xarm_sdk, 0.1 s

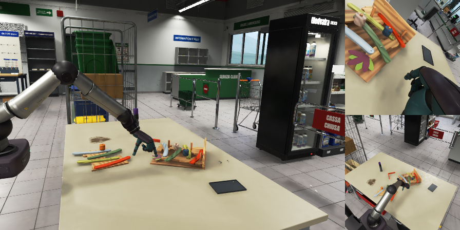R 692 29 91, -4 -3 -100, 92 -40 -3, 72, tips 15 -12 123, 15 106 124, 6 43 74, -10 40 66, -22 39 59. Base. Camera 364 -1121 573, 37 90 -22, 93 -38 3
arm.set_servo_cartesian([691.9, 28.6, 90.6, -178.5, 2.3, 66.3])
arm.set_gripper_position(634)
arm.move_thumb(15.3, -12.2, 123.0)
arm.move_index(15.2, 105.7, 123.7)
arm.move_middle(5.8, 43.2, 73.8)
arm.move_ring(-10.2, 39.9, 65.8)
arm.move_little(-21.5, 39.3, 59.3)
base.move(0.0, 0.0, 0.0)

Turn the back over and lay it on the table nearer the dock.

arm.set_servo_cartesian([689.9, 33.1, 97.0, -180.8, 2.8, 71.2])
arm.move_thumb(15.2, -12.3, 123.2)
arm.move_index(15.3, 105.9, 123.6)
arm.move_middle(5.7, 43.2, 73.9)
arm.move_ring(-10.3, 39.9, 65.7)
arm.move_little(-21.4, 39.1, 58.9)
base.move(-0.1, 0.1, 0.0)
